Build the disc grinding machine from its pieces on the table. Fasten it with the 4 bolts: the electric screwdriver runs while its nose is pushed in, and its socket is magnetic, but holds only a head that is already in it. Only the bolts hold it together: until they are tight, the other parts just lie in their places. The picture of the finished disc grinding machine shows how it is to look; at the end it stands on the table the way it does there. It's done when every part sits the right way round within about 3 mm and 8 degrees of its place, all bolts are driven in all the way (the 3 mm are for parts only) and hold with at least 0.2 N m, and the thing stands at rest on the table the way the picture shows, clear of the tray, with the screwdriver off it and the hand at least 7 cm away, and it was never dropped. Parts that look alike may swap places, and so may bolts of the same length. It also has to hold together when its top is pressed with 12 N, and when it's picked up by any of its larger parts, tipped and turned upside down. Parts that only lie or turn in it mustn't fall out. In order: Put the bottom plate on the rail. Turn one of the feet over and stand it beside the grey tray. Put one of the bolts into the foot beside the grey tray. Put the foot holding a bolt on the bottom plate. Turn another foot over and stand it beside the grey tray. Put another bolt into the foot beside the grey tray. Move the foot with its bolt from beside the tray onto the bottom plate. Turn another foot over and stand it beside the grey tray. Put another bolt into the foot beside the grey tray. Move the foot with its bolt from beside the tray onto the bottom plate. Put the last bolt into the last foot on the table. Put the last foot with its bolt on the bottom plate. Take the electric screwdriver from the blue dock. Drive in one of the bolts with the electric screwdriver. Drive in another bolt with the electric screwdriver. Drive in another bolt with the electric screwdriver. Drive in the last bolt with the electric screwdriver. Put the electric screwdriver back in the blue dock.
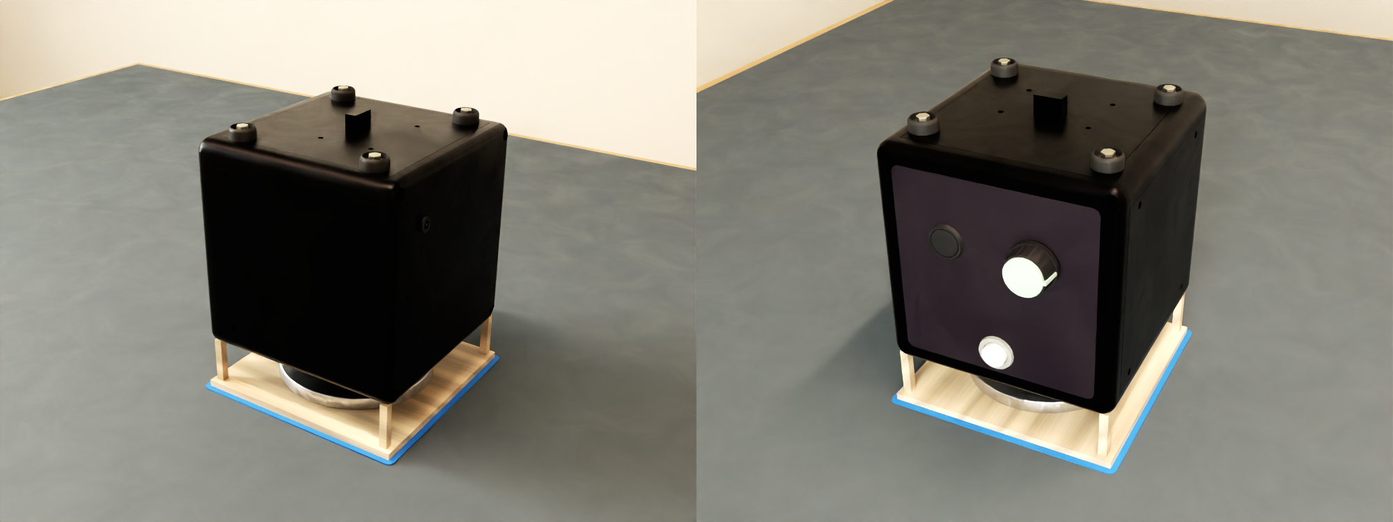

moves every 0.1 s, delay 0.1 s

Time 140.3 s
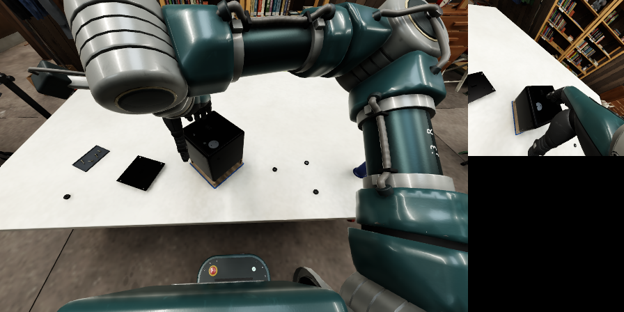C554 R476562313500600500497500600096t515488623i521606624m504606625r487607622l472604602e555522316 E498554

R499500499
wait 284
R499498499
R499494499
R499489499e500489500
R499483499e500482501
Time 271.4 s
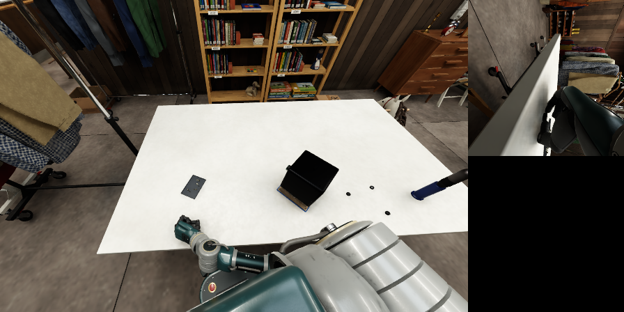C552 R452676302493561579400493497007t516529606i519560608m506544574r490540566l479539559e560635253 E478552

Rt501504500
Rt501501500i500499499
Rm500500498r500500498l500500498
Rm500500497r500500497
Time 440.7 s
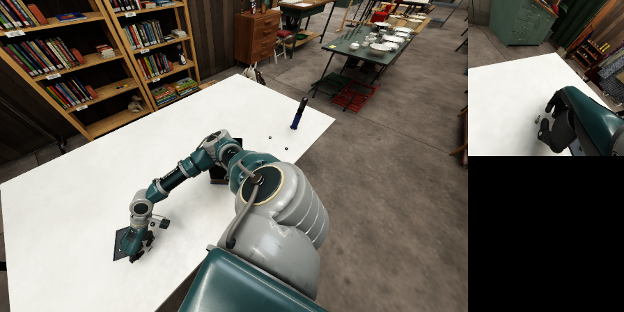C552 R416673275499600493458493410004t517533606i518562608m506543574r490541566l478539560e491598338 E436552

R499499499500481499500
R499499499500481499500
R501499498500481499500
R500498498500481500500
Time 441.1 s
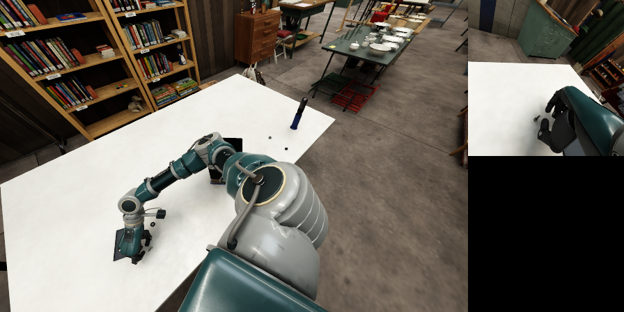C552 R416673274502600493485493401004t517533606i518562608m506543574r490541566l478539560e484598334 E436552

R500499498500480500500
R500499499500480500500
R500499499501481499500
R500499499501481499500
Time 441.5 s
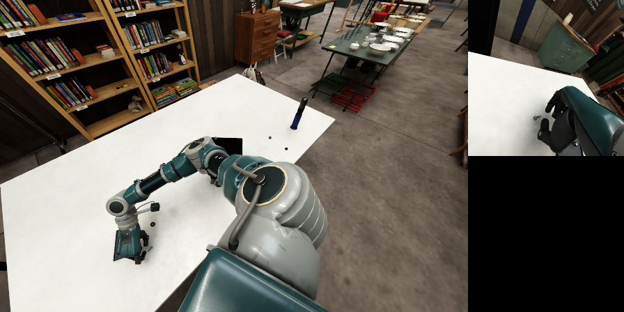C552 R416673274504600493514493401004t517533606i518562608m506543574r490541566l478539560e477598330 E436552

R500499498500481500500e480496488
R501499498500481500500
R500499499501481500500
R501499499501481499500
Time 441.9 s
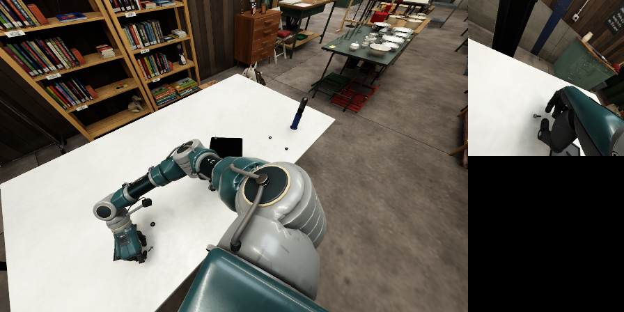C552 R416672274506600495541493409004t517533606i518562608m506543574r490541566l478539560e469597325 E436552

R500499499501480499500
R500499499501481500500
R501499498501481500500
R501499499500482499500
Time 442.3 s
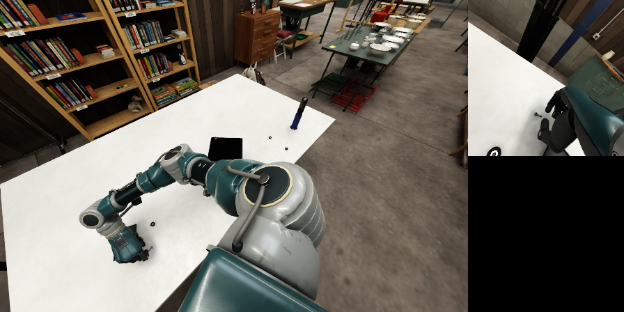C552 R416672274508600497565493424004t517533606i518562608m506543574r490541566l478539560e463596319 E436552

R500499499500486499500
R500499498501490500500
R501499499501493500500
R501500499500496500500
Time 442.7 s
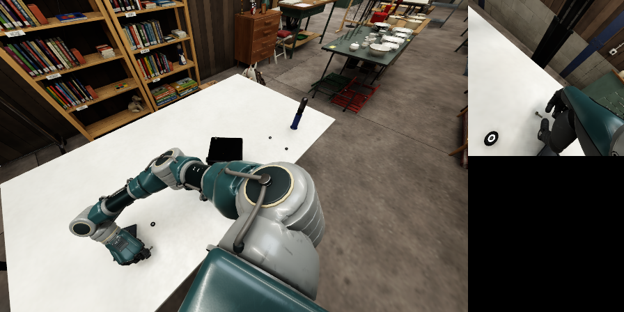C552 R416672274509600499579493440004t517533606i518562608m506543574r490541566l478539560e459595315 E436552

hold
hold
hold
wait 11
R501500499499500501500e500497502
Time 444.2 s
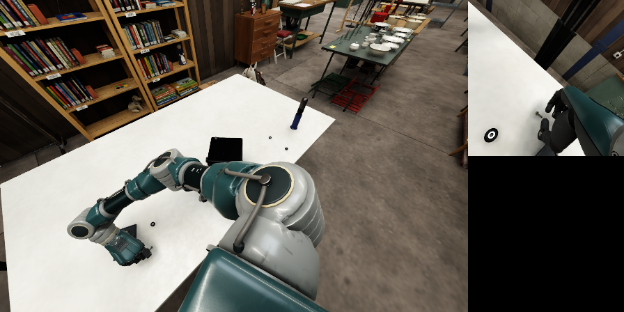C552 R416672274509600500582493443004t517533606i518562608m506543574r490541566l478539560e458595314 E436552

R502501499496502503500
R504502500493504505500
R505503501490506507500
R506504501488508509500
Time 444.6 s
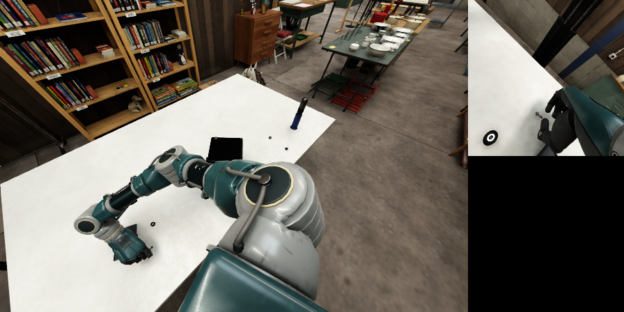C552 R417673274503600492580493440004t517533606i518562608m506543574r490541566l478539560e461595318 E436552

R506504501487508509500
R506504501488508509500
R505503501489507509500
R505504501491506508500
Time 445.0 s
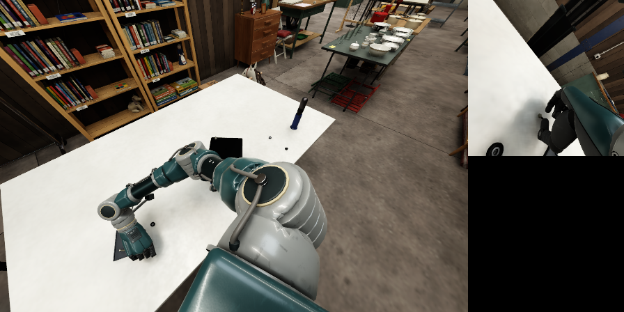C552 R418674274490597477574491433004t517533606i518562608m506543574r490541566l478539560e472599326 E436552

R503505500493505506500
R502506500496503504500
R501505499498501502500
R501505499
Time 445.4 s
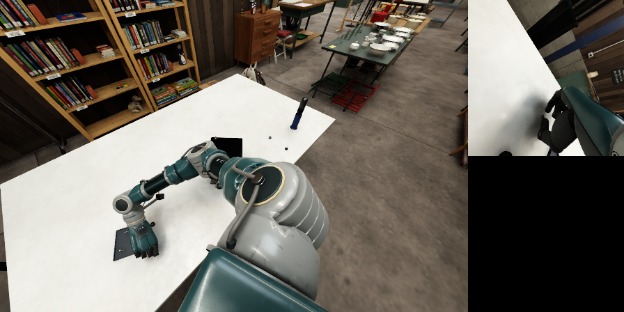C552 R419677275479592468570491429004t517533606i518562608m506543574r490541566l478539560e479602329 E436552

R501505498
hold
R501502499
Rt500501501i500497500
Rt501504501i501495500
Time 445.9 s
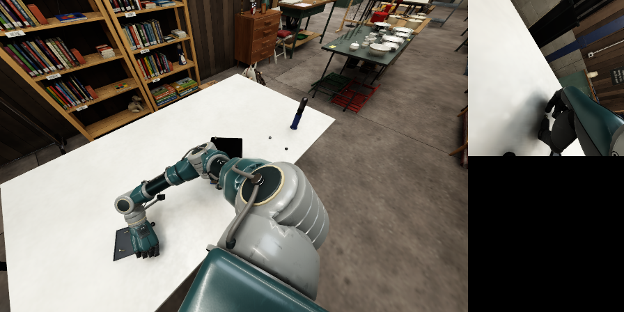C552 R419678275479592467570491429004t517533605i518562608m506543574r490541566l478539560e479603328 E436552

hold
Ri501495500
Ri500495500
Rt500497500i499499499
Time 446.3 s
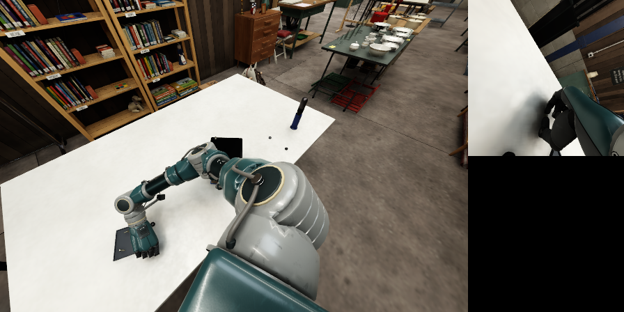C552 R419678275479592467570491429000t517537606i519557608m506543574r490541566l478539560e479602328 E436552

Rt500499499i500498499m500500499r500500499l501501499
Rt501501498i501498498m500500497r500500497l501500497
R501500499
R501489499t501503499i500497499m500500497r500500497l500500497e499493506
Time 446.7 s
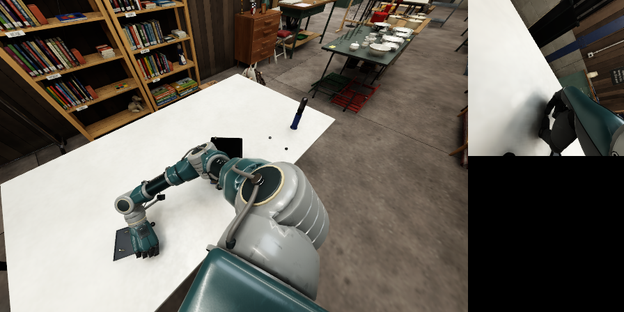C552 R419678275479592467570491429000t517536605i519556607m506543572r490541564l479539558e479603328 E436552

R500477499i500497499m500500497r500500497l500500497
R500479499t500504499i500496499m500500497
Rm500500497r500500497l501501498
Rm500500497r500500497l501501498
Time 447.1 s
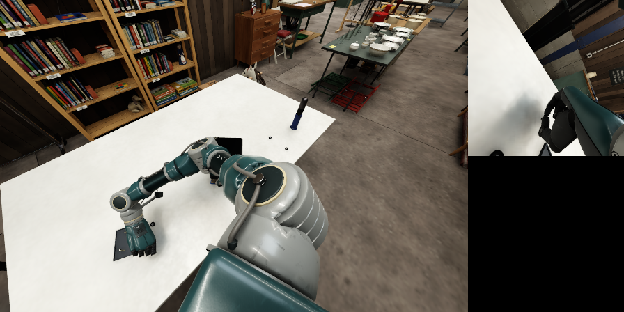C552 R419671274479592468570491429000t518537605i519554607m506543568r490540561l479539555e480599331 E436552

Rm500500497
Rr500501498l500501499
Rm500501498
hold
Rr499501499
hold
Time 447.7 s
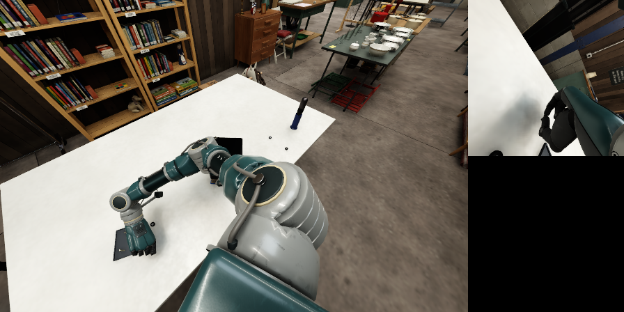C552 R419671274479592467570491429000t518537605i519554607m506545564r490542558l479541553e480599331 E436552

Rm500500501r500501500
Ri500497499
hold
Rt500503499
Rm500500501r500500501
Ri501496498l500500501
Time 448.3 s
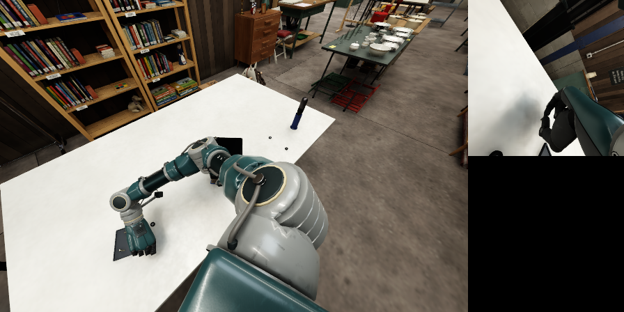C552 R419671274479592467570491429000t517538605i519554608m506544565r490542558l479541553e480599331 E436552

hold
Rt501503499m500500501
hold
hold
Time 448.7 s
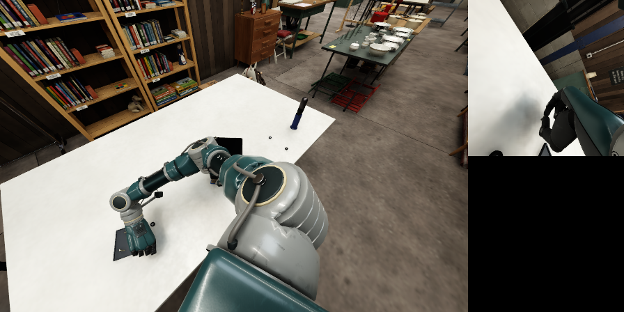C552 R419671274479592467570491429000t517538605i519553608m506544566r490542559l479541554e480599331 E436552

hold
hold
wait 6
Ri500497499
hold
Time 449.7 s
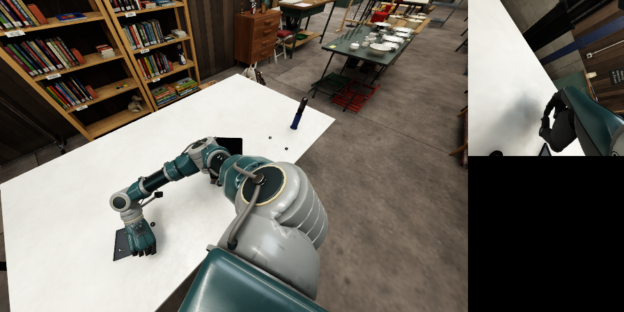C552 R419671274479592467570491429000t517538606i519553608m506544566r490542559l479541554e480599331 E436552

hold
hold
hold
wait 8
R500499499501502499500
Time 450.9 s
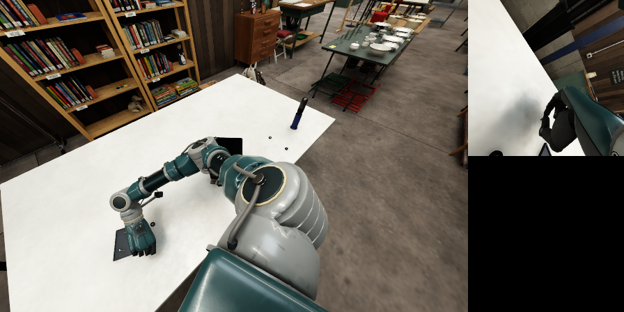C552 R419671274479592467570491429000t518538606i519553608m506544566r490542559l479541554e480599331 E436552

R499499501503505497500m500500499
R499499503505509495500r499500499l500500499
R499499505506513493500t501502499i501498499
R498498506507515491500m500500501r500499500l501500500
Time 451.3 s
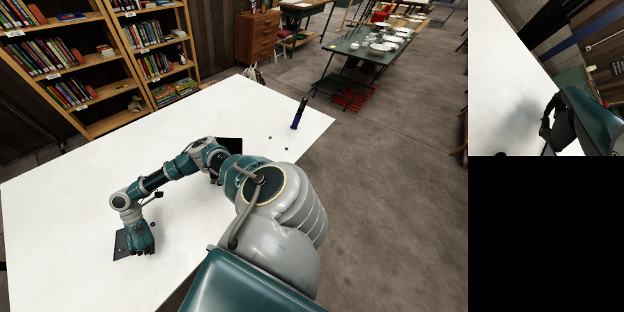C552 R419671276482595474562491422000t518538606i519553608m506544566r490542559l478541553e480599332 E436552

R497498507507516490500i500498499
R497499506507516490500t500502499m500500502r500500502l500499501
R497499506506516490500l500499501
R497499507505516489500l500500501e495494501
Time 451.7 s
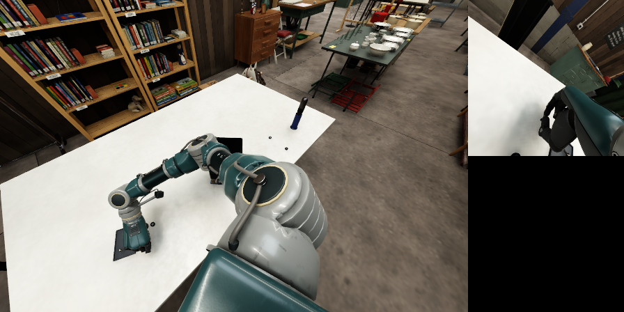C552 R418671279491599487541492409000t518537606i519553608m506544567r490542559l479540554e480597333 E436552

R496499507504515489500i500498499m500500501r500499501l500500501
R496499507503515489500
R496499507503516489500m500500501
R496499508502516489500m500500501l501500501
